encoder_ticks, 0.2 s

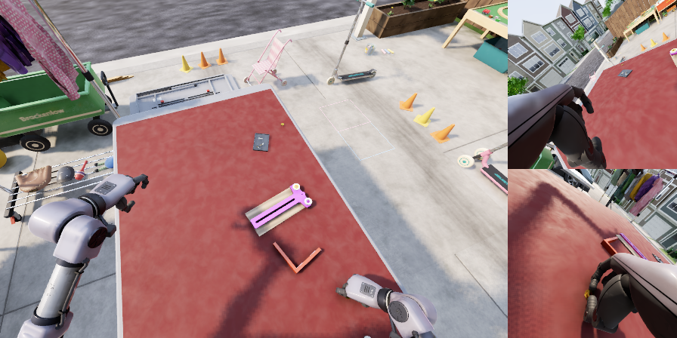R joints -32 36 110 66 -53 -65, 244 -333 761, 0 1 -100, 49 87 1, 2, tips 16 34 108, 22 58 109, 5 45 63, -12 43 56, -28 40 51. L joints 0 38 122 38 -63 -1, 509 361 1027, 26 0 -97, -91 34 -24, 26, tips 15 -18 108, 23 -75 110, 5 -43 74, -11 -40 66, -27 -37 60. Torso joints 528. Base. Head 0 58. Camera 229 0 1627, 53 0 -85, 0 -100 0
1682,2456,3294,2795,1442,1311,2,16,34,108,22,58,109,5,45,63,-12,43,56,-28,40,51,2048,2482,3431,2479,1328,2035,26,15,-18,108,23,-75,110,5,-43,74,-11,-40,66,-27,-37,60,528,0,0,2048,2047,2708

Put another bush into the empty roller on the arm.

1683,2455,3293,2795,1441,1310,0,16,38,106,22,53,107,5,45,63,-12,44,56,-28,40,51,2048,2482,3431,2479,1328,2036,27,16,-18,108,24,-75,109,5,-43,74,-11,-40,66,-27,-37,60,528,0,0,2048,2049,2708
